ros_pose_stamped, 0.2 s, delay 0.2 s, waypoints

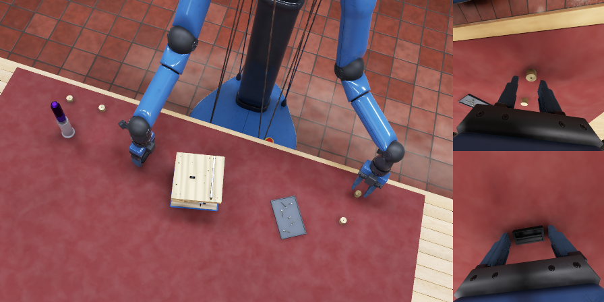R 544 -312 15, 0 0 -100, -98 18 0, 78. L 429 496 48, 32 -11 -94, 29 96 -1, 42. Base. Camera 1170 51 1660, -41 -4 -91, -29 95 9
right_pose: {position: {x: 0.5438, y: -0.3124, z: 0.0150}, orientation: {x: 0.640, y: -0.768, z: 0.003, w: 0.000}}
right_gripper: {position: 0.0780}
left_pose: {position: {x: 0.4290, y: 0.4959, z: 0.0478}, orientation: {x: 0.145, y: 0.975, z: -0.029, w: 0.166}}
left_gripper: {position: 0.0420}
base: {forward: 0.0000, left: 0.0000, turn_left: 0.000}

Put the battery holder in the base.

right_pose: {position: {x: 0.5439, y: -0.3125, z: 0.0144}, orientation: {x: 0.639, y: -0.769, z: 0.001, w: 0.002}}
right_gripper: {position: 0.0500}
left_pose: {position: {x: 0.4290, y: 0.4957, z: 0.0488}, orientation: {x: 0.144, y: 0.975, z: -0.029, w: 0.166}}
base: {forward: 0.0000, left: 0.0006, turn_left: 0.000}
